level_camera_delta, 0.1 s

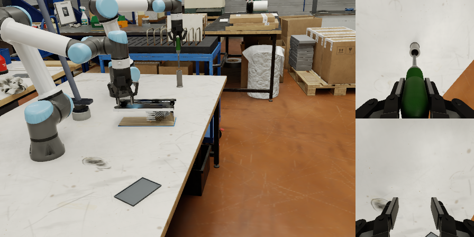R -255 488 1419, 0 100 0, 100 0 2, 50. L -17 397 2279, 1 100 -1, 96 0 28, 30. Camera 703, -2 38 92, 100 4 0

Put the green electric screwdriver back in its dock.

R500500500500500500500 L500510504500500500470
